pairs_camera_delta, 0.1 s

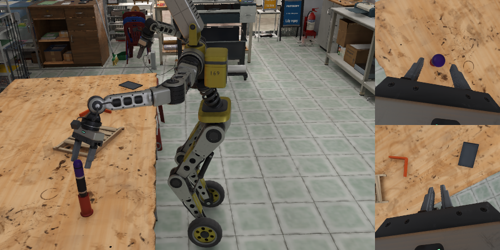R -293 -423 2117, -40 76 51, 22 -46 86, 16. L -376 129 1223, -28 96 6, -80 -26 54, 66. Base. Camera 1664, -2 -88 -47

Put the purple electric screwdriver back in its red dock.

R: position x=+0 y=+0 z=+0 | L: position x=+12 y=-34 z=-3 rotation rx=+0.4 ry=+0.0 rz=+0.1
